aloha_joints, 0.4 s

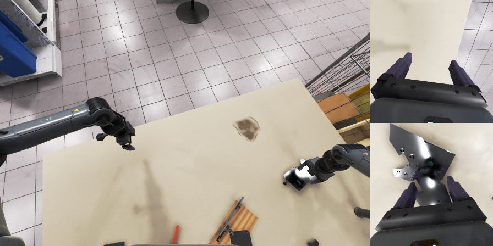R joints 54 71 -110 65 -48 4 -22, 256 -651 38, -21 -9 -97, -91 -36 23, 76. L joints 73 50 -104 102 -66 -16 60, 419 271 148, 0 0 -100, 99 17 0, 94. Torso joints 545. Base. Head 0 69. Camera 216 0 892, 36 0 -93, 0 -100 0
[1.281, 0.865, -1.810, 1.778, -1.149, -0.277, 1.048, 1.00, 0.947, 1.233, -1.912, 1.136, -0.842, 0.067, -0.379, 0.81, 0.545, 0.000, 0.000, 0.000, 0.001, 1.201]

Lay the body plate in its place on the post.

[1.281, 0.865, -1.810, 1.778, -1.148, -0.276, 1.048, 1.00, 0.919, 1.211, -1.914, 1.103, -0.814, 0.081, -0.378, 0.81, 0.545, 0.000, 0.000, 0.000, 0.002, 1.201]
